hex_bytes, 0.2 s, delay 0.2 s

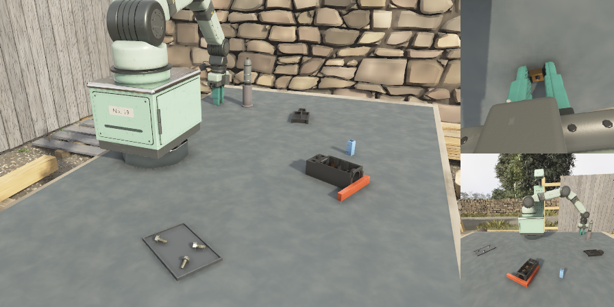R -55 463 1630, -2 100 1, -49 -1 -87, 22. Camera 476, 0 40 92, 100 1 0

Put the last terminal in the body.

8008007D4800800800FFF
